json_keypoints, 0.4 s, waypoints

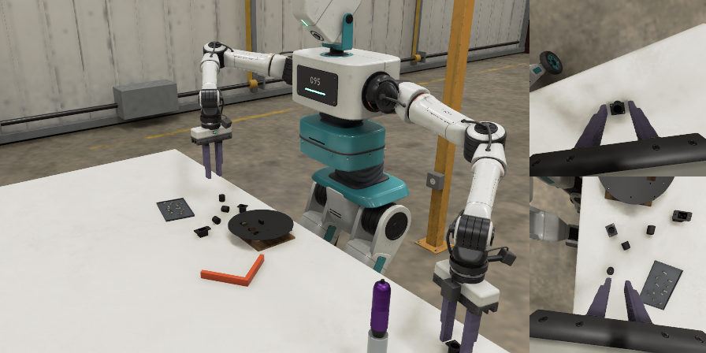R 391 -238 107, 0 0 -100, 100 5 0, 30. L 311 713 28, 0 0 -100, 17 99 0, 47. Base. Camera 1081 1237 751, -48 -79 -38, -85 52 -2
{"right": {"points": [390.8, -237.5, 227.2, 366.3, -238.9, 107.2, 415.8, -236.5, 107.3]}, "left": {"points": [311.2, 713.5, 147.7, 317.0, 746.4, 27.7, 305.6, 679.9, 27.8]}, "base": [0.0, 0.0, 0.000]}

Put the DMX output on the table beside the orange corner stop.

{"right": {"points": [390.7, -237.2, 227.2, 366.3, -238.8, 107.1, 415.8, -236.5, 107.3]}, "left": {"points": [311.1, 713.5, 144.6, 313.7, 726.7, 24.5, 308.8, 699.7, 24.6]}}
